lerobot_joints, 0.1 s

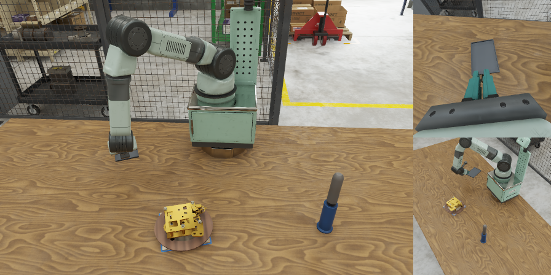R joints 42 58 1 112 -60 55 -11, 165 -378 86, -69 -31 -65, -42 91 1, 11. Camera 1105 63 806, -82 -10 -57, -10 99 -3
{"j1.pos": 42.3, "j2.pos": 57.6, "j3.pos": 1.5, "j4.pos": 112.3, "j5.pos": -59.7, "j6.pos": 54.9, "j7.pos": -11.2, "grip.pos": 11}

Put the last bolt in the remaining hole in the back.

{"j1.pos": 43.1, "j2.pos": 53.8, "j3.pos": 7.2, "j4.pos": 113.4, "j5.pos": -56.2, "j6.pos": 52.8, "j7.pos": -12.6, "grip.pos": 0}
